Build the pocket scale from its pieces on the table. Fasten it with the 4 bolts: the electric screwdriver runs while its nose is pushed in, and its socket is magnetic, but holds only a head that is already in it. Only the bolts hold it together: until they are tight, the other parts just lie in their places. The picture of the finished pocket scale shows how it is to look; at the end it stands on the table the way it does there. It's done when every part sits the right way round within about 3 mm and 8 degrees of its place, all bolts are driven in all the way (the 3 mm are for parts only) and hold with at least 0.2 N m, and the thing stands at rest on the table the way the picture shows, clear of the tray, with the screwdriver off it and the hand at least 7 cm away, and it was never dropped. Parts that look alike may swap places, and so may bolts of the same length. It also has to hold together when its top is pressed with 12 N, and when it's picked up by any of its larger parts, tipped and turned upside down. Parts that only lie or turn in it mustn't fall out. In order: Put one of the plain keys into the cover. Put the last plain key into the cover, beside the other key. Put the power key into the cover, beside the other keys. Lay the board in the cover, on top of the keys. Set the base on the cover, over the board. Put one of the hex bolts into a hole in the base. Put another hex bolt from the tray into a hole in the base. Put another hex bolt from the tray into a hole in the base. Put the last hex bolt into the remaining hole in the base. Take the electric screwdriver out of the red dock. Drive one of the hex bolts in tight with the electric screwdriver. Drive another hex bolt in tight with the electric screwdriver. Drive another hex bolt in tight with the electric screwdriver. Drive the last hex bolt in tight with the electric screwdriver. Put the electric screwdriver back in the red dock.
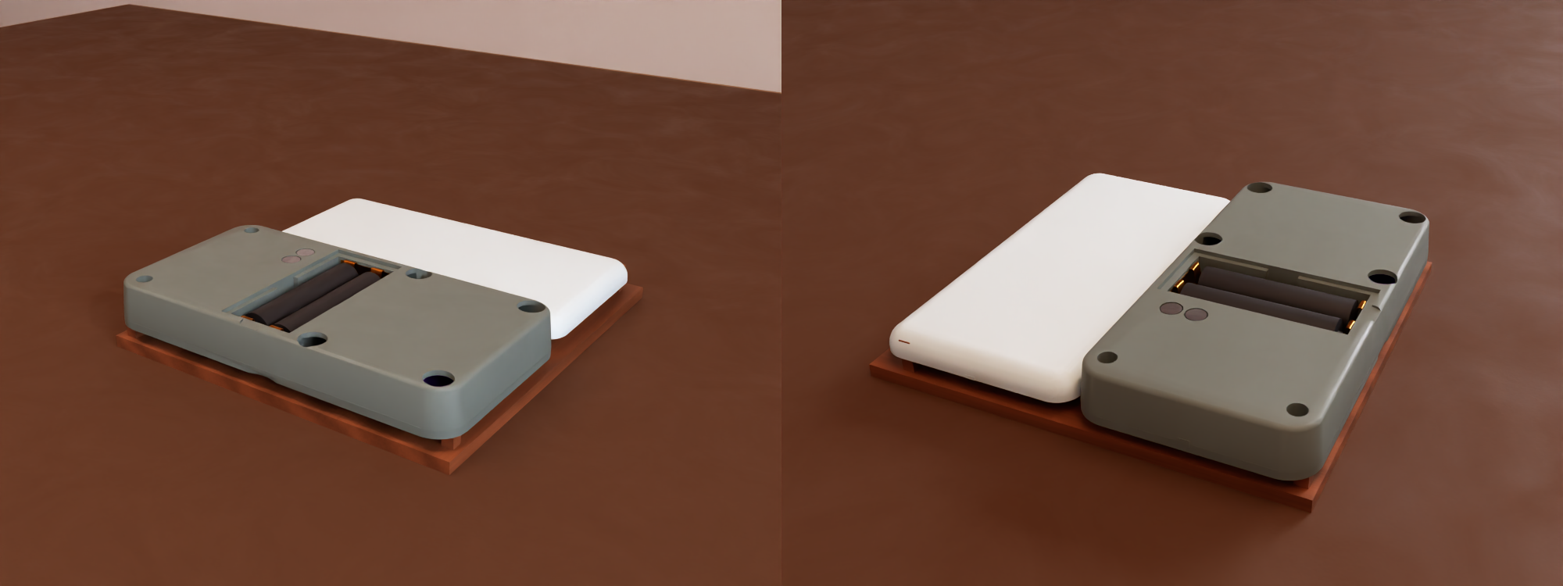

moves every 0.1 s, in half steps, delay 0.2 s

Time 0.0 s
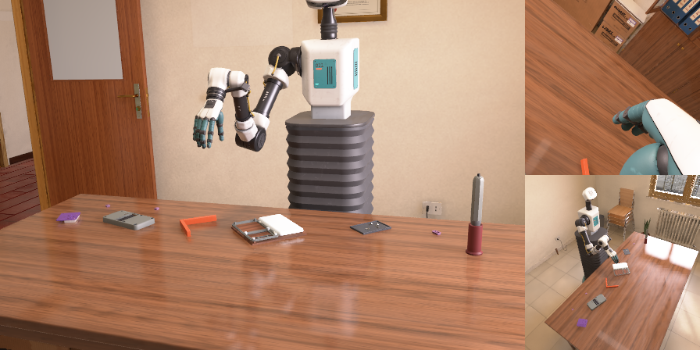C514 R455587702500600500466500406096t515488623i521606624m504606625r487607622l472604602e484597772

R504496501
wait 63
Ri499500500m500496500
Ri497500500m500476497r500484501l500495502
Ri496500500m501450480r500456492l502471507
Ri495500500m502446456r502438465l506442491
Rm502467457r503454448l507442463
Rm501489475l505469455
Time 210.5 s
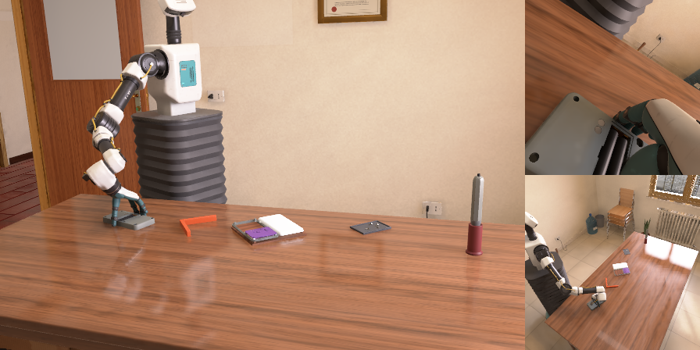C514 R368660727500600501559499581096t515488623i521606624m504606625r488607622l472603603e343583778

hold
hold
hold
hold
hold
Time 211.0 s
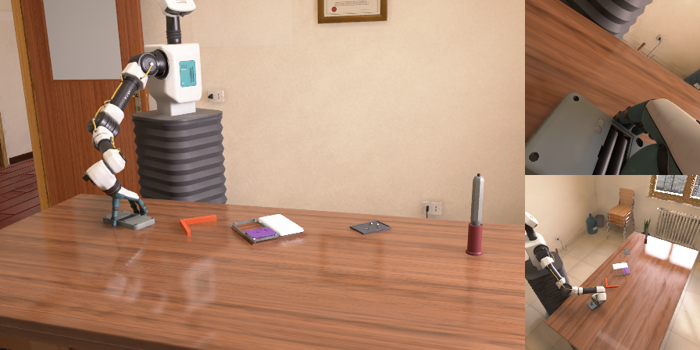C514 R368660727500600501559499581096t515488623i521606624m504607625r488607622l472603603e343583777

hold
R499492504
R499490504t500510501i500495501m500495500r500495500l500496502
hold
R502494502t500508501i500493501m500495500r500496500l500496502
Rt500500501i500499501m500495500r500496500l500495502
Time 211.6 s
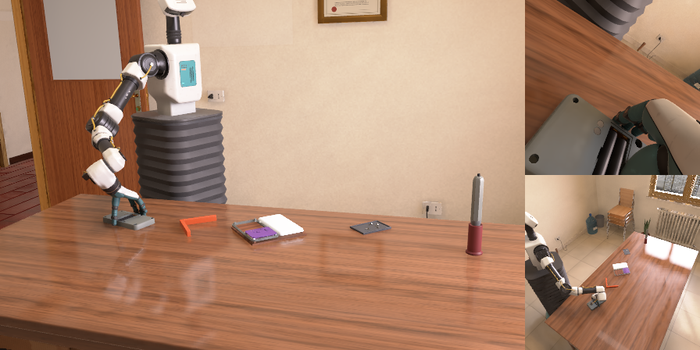C514 R368660728500600501559499580095t515493624i521602625m504604625r488603622l472600605e342583778

Rt500507501i500496501m500499500r500494500l500499500
Rt500518502i500493502m500498501l500502499
Rt500527501i500487502m500496501r500499500
Rt500529501i500487502m500495500r500498500
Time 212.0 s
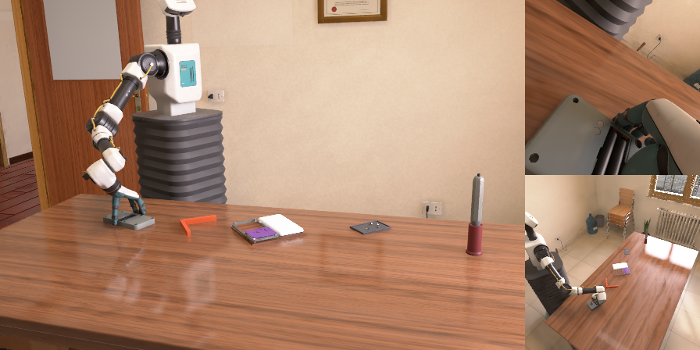C514 R368659728500600501559499581093t516493624i521602626m504601625r488599622l473592608e342583778

Ri500487502
Ri500487502
Ri500487502r500497501
Ri500487502
Ri500487502
Ri500487502
Ri500487502r500498500
Ri500487502
Ri500487502
Rt501527501i499487502r500497501
Ri499487502
Ri500487502
Ri500488502r500498500
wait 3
R500488502i500488502r500497500
R500470502i500488502
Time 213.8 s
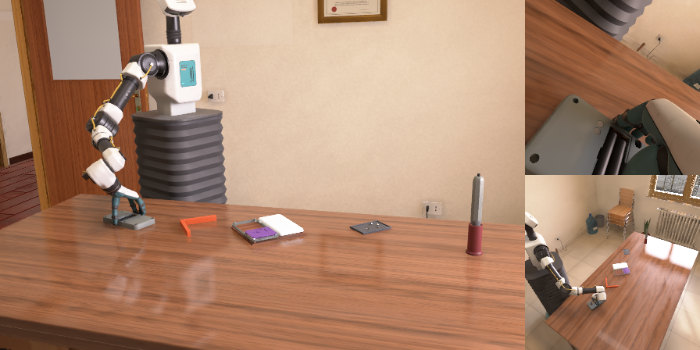C514 R368659728500600501559499580091t515495624i521601625m504600625r487600622l473595607e342583778

R502452500i500488502
R504442501r500496501
R514446500500502500500i499488502
R529456498500506500500i499488502
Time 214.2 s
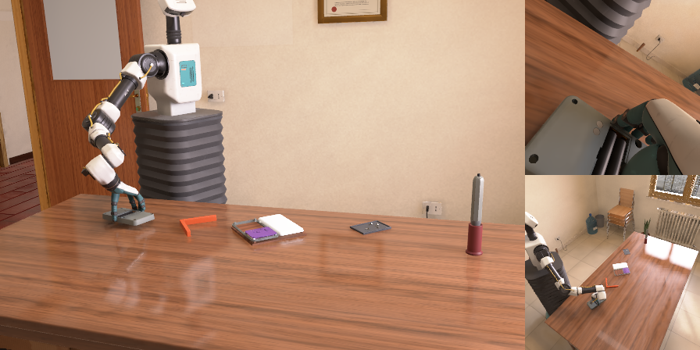C514 R368654727500600501559499581091t515495624i521601626m504600625r487600621l473595607e338580778

R543470492500508500500i500488502r501497500
R552484487500510500500i500488502
R556490487500510498500i500489502
R554492489500510498500
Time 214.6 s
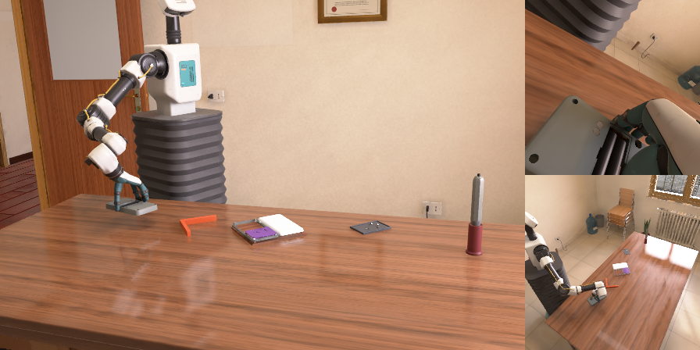C514 R373646726500600501562500578091t515495624i521601626m504600625r487599622l473595607e335576776

R554492489500510500500r500496501
R554492489498512500500
R556492489498512500500i499489502
R554494489498510500500r500497501
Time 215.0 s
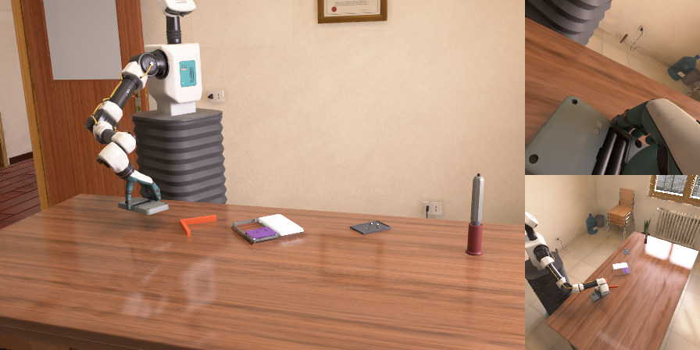C514 R384645724501600501567499574091t515495624i521601626m504600625r488599621l473595607e343581775

R554494489500510500500
R554494489500510500500i500489502
R554494487500510500500i500489502r500498500
R552494487498510500500i500489502m500495501
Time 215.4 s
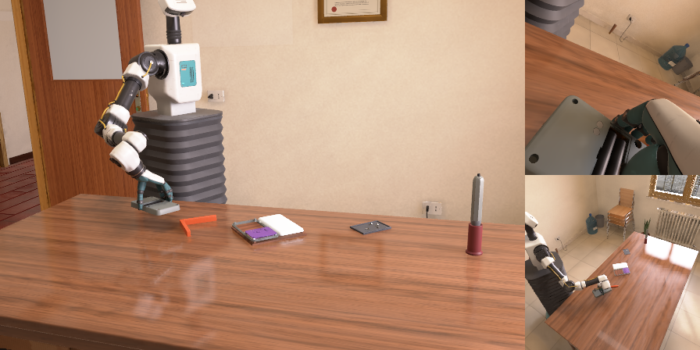C514 R395644721501600500573499569091t515495624i521601626m504600625r488599622l473595607e352584774

R550494489498510500500i500489502
R547492492498510500500i500489502r500497501
R539492493500508500500i500489502
R531492494500506500500
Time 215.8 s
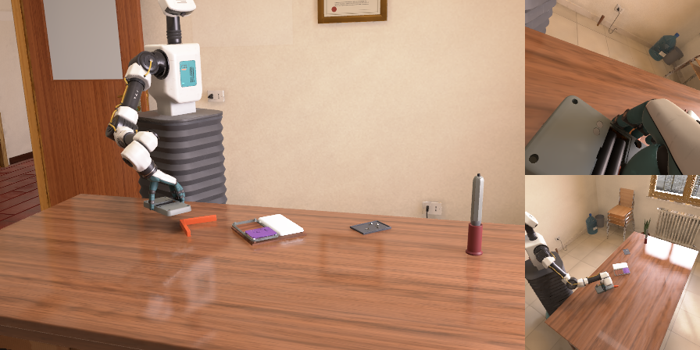C514 R408644717501600500578499562091t515495624i521601626m504600626r487600622l473595607e362586773

R519492496498504500500r500498500
R510494501i499489502
hold
hold
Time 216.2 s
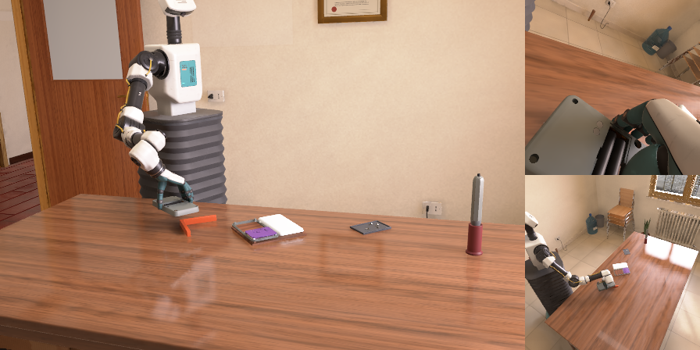C514 R414643716501600500581499558091t515495624i521601626m504600626r487600622l473595607e368587772

Ri500489502
Ri500489502
Ri500489502
Ri500489502 B502501499
Ri500489502r501497500 B507504498
Ri500489502 B513507496
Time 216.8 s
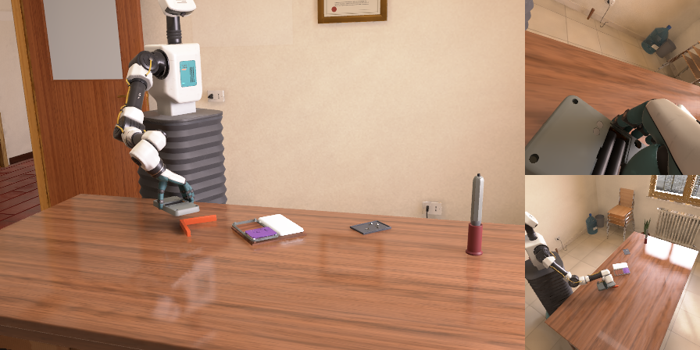C514 R415644716501600500581499558091t515495624i521601626m504600626r487600622l473595607e368587772

Ri500489502 B519510495
Ri499490502r500497501 B525513493
B529516492
B533518490
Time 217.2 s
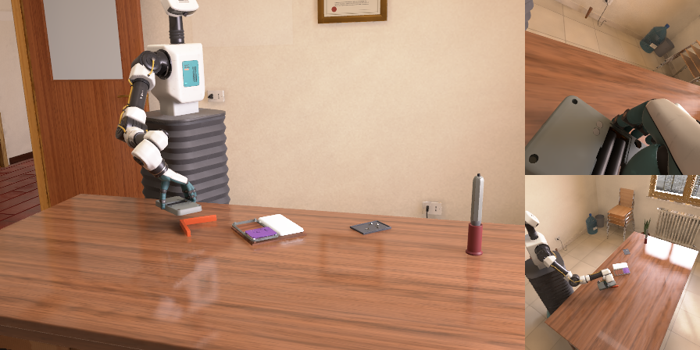C514 R418643714501600500582499557091t515495624i521601626m504600626r488599622l473595607e373587771

B538520489
Rr500498500 B542523488
B545524487
B548525486
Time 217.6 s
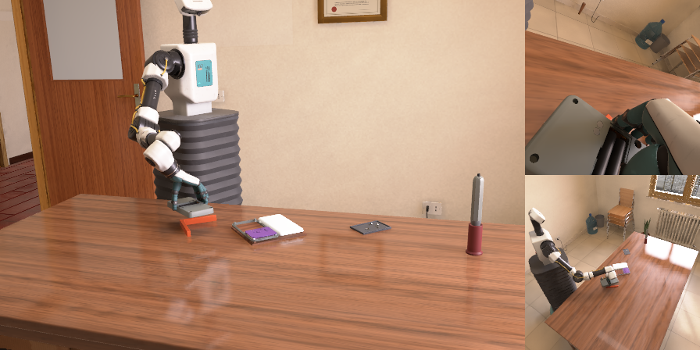C514 R428643710501600500583499555091t515495624i520601626m504600626r488599622l473595607e385587767

Ri500490502r500497501 B549526486
B550528486
B551528486
Ri500490502r500498500 B552527485
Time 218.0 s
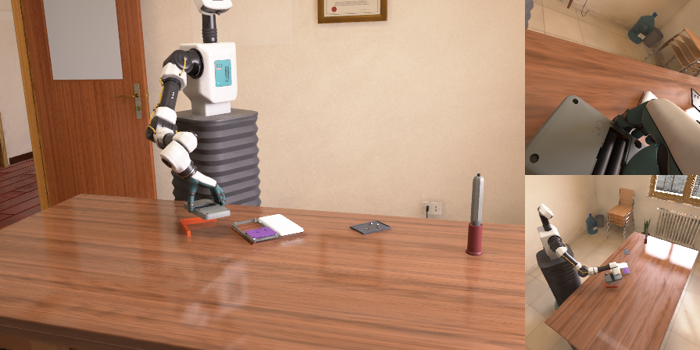C514 R445643702501600500586499551091t515495624i520601626m504600626r487600622l473595607e403587762

Ri500490502 B550526485
Ri500490502 B549526486
Ri500490502 B547525487
Ri500490502 B544523488
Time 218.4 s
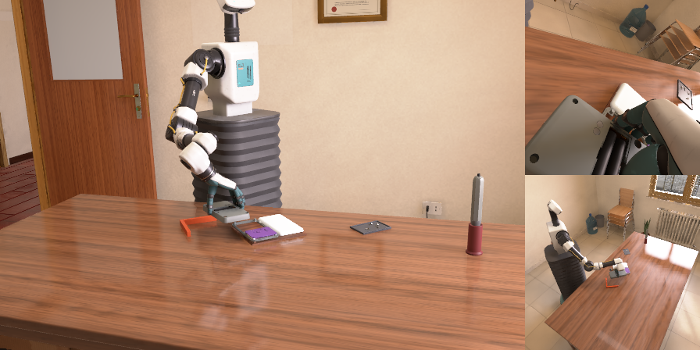C514 R462643693501600500588499548091t515495624i521601626m504600626r487600622l473595607e423587755

Ri500490502 B541522488
Ri500490502 B537520489
Ri500490502r500497500 B532518491
Ri500490502 B528515492
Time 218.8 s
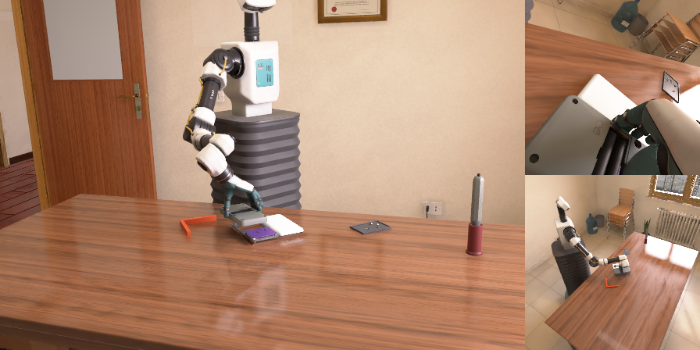C514 R476644684501600500590499544091t515495624i521601626m504600626r487600622l473595607e439587748

Ri500490502 B523512493
Ri500490502r500496501 B517509495
Ri500490502 B512507496
Ri500490502 B507504498
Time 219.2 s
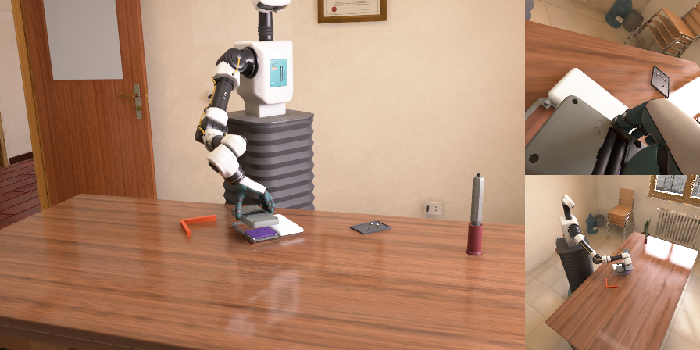C514 R485643678501600500591500542091t515495624i521601626m504600626r487600622l473595607e450587743

Ri500490502r501497500
Ri500490502
Ri500490502
hold
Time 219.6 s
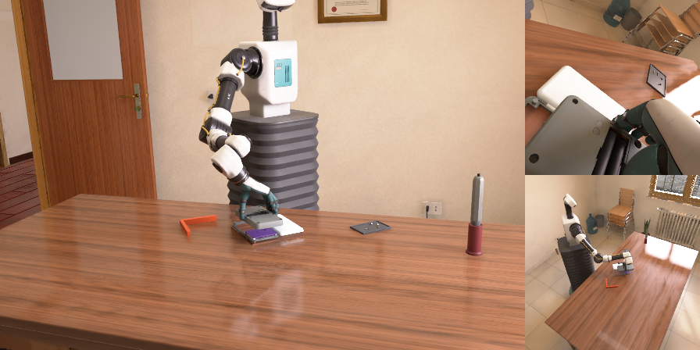C514 R488643677501600500591499541091t515495624i521601626m504600626r487599622l473595607e453587741

Ri499490502r500496501
hold
hold
Rr500497501
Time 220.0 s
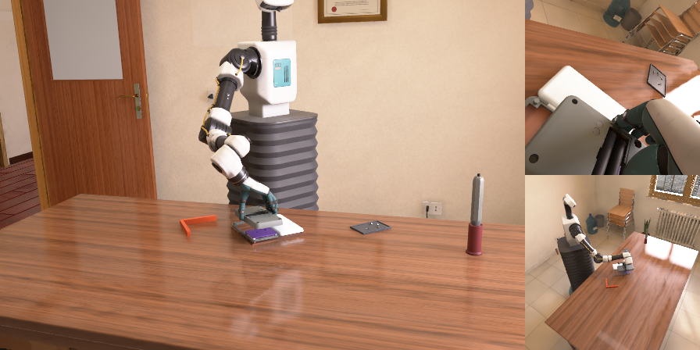C514 R488644677501600500591499541091t515495624i521601626m504600626r488599622l473595607e453587741

Ri500490502
Ri500490502
Ri500490502r500498500
hold
hold
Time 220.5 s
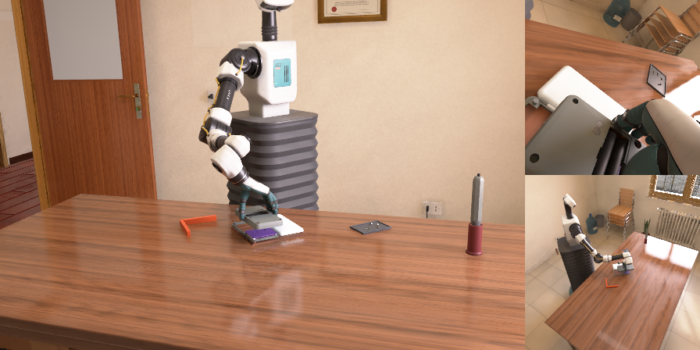C514 R488643677501600500591499541091t515495624i521601626m504600626r487599622l473595607e453587741

hold
Rr500497501
hold
Ri500491502
Rr500498500
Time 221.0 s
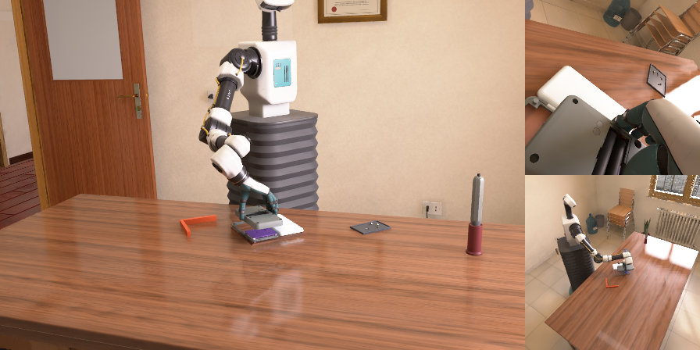C514 R488643677501600500591499541091t515495624i521601626m504600626r487600622l473595607e453587741

hold
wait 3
Rr501497501
hold
hold
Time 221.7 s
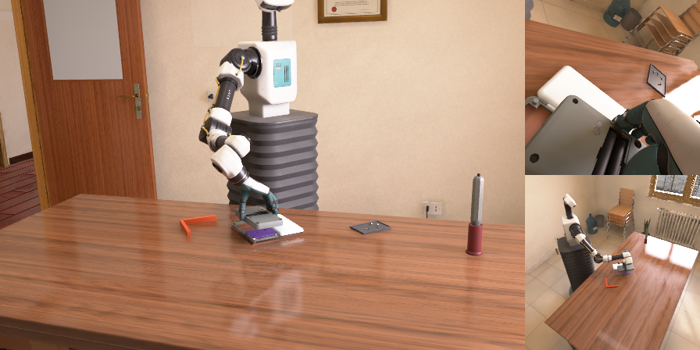C514 R488643677501600500591499541091t515495624i521601626m504600626r487600622l473595607e453587741

Rr500498500
hold
hold
hold
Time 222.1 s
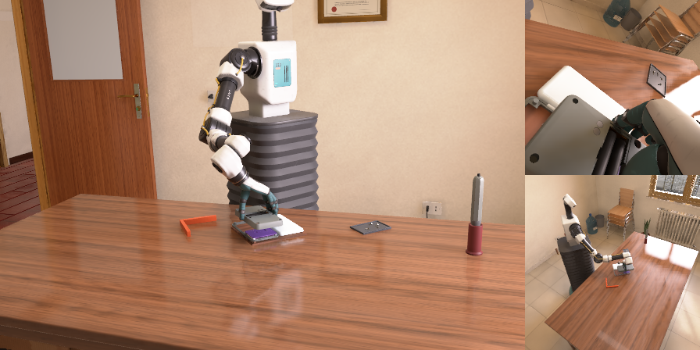C514 R488643677501600500591499541091t515495624i521601626m504600626r488600622l473595607e453587741

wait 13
R499500510t501528501
R493506521r500497501
R490512531502500498500
R487514535
R488514533502500498500r500498500
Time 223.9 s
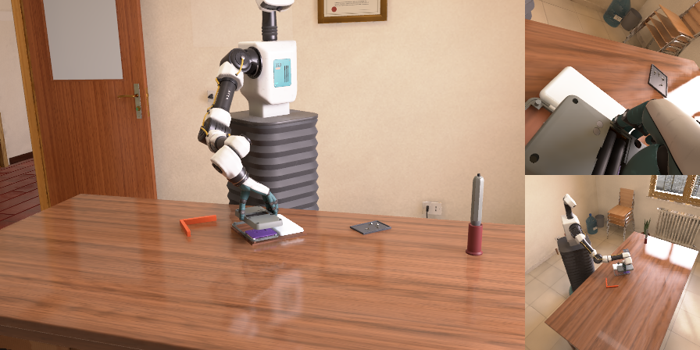C514 R487645679501600500591499541091t515495624i521601626m504600626r488600622l473595607e451588743

R488514529
R493512521
R496510516
R499508510500500498500
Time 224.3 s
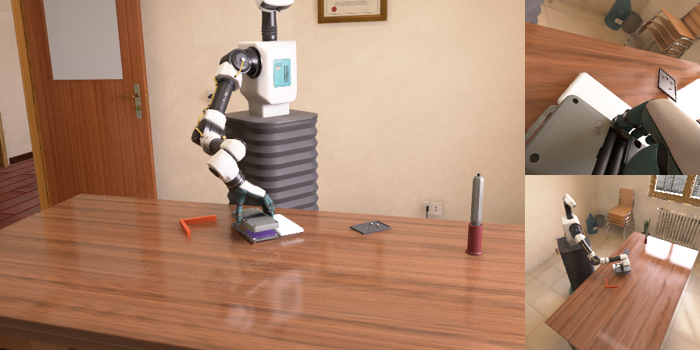C514 R484648685502600501591498541091t515495624i521601626m504600626r488600622l473595607e445590747

R501510506
R502508502
hold
R502496502
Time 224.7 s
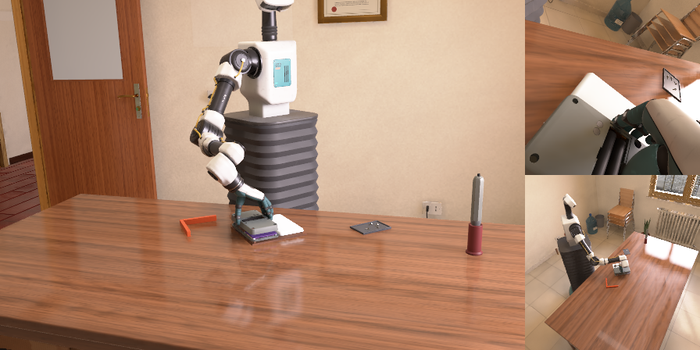C514 R484651687503600502591497541091t515495624i521601626m504600626r488600622l473595607e444590749

hold
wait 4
Rr500497501
hold
hold
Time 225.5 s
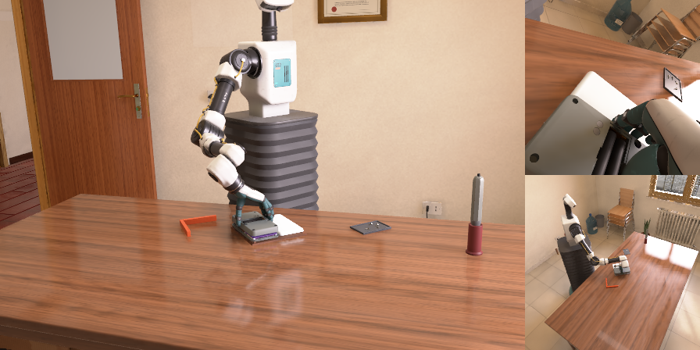C514 R484652687503600502591497541091t515495624i521601626m504600626r488600622l473595607e445591749

Ri500491501r500498500
hold
hold
hold
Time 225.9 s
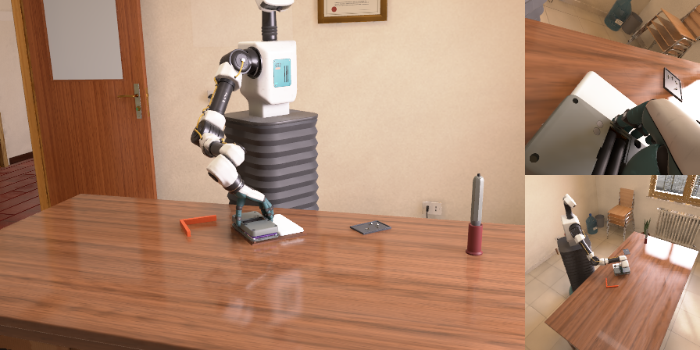C514 R484652687503600502591497541091t515495624i521601626m504600626r488600622l473595607e445591749

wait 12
Ri500492501
hold
hold
Rr500497501
hold
hold
Rr500498500
hold
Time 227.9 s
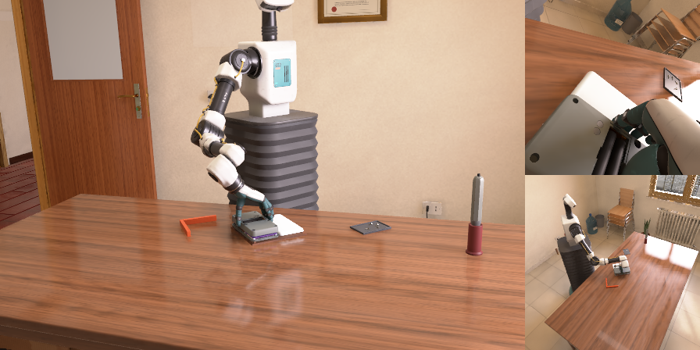C514 R484652687503600502591497541091t515495624i521601625m504600626r487600623l473595607e445591749

R500498502
R500502502
R500506502
R500504502500500502500r500497501
R500500502
